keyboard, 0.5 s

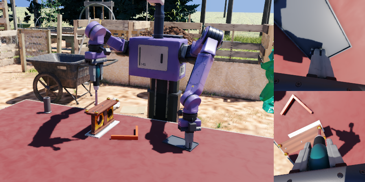R -182 287 1221, 0 100 0, -60 0 -80, 35. L 253 575 1132, 2 99 -11, 99 0 16, 3. Base. Camera 593, 1 27 96, 100 -2 0

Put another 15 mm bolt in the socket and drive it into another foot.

R> x10 L> a1 f4 i2 z3
